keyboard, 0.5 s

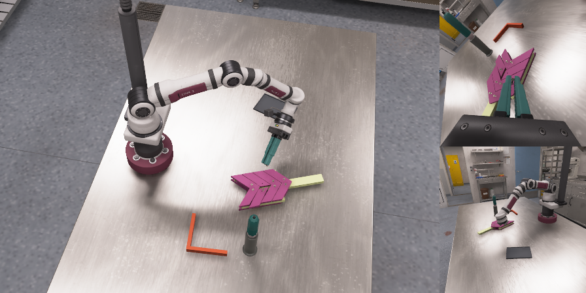R 178 1445 1018, -40 54 -74, -49 56 67, 6. Camera 1514, 1 80 60, 100 -1 0

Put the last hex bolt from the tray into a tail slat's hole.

> a6 f5 s40 i5 q14 j26 x6
